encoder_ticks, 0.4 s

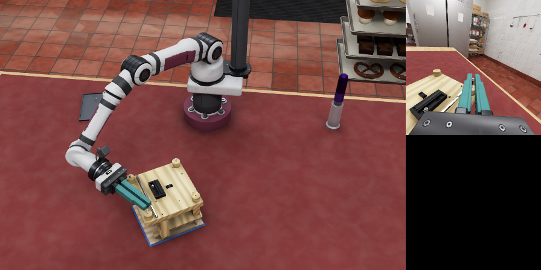R joints 35 70 60 46 107 14, 549 -97 174, 50 85 -15, 87 -50 3, 6. Camera 1340 169 1224, -71 -10 -70, -13 99 -1
2451,2840,2732,2570,3268,2211,6

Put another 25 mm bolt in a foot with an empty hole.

2451,2852,2725,2571,3267,2206,3
